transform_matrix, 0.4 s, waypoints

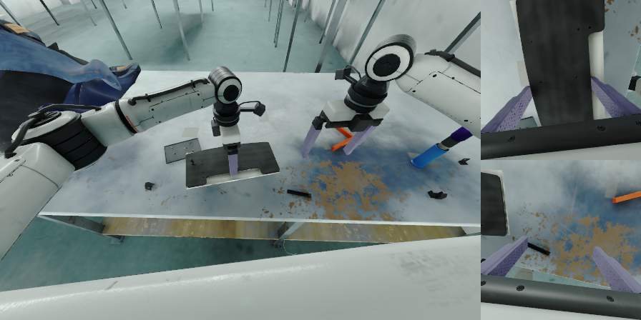R 427 -304 147, 0 0 -100, -1 -100 0, 128. L 484 -9 84, 0 0 -100, -100 -9 0, 115. Base. Head -6 54. Camera 143 -7 530, 59 -6 -81, -10 -99 0
right matrix: 1.000 -0.011 -0.003 0.427 -0.011 -1.000 0.002 -0.304 -0.003 -0.002 -1.000 0.147; gripper: 0.128
left matrix: 0.094 -0.996 0.002 0.484 -0.996 -0.094 -0.003 -0.009 0.003 -0.002 -1.000 0.084; gripper: 0.115
base: 0.000 0.000 0.000
head: -0.105 0.942

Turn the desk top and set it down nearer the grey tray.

right matrix: 1.000 -0.002 -0.003 0.430 -0.002 -1.000 0.002 -0.300 -0.003 -0.002 -1.000 0.148
left matrix: 0.103 -0.995 -0.007 0.484 -0.995 -0.103 -0.002 -0.005 0.001 0.007 -1.000 0.085; gripper: 0.088
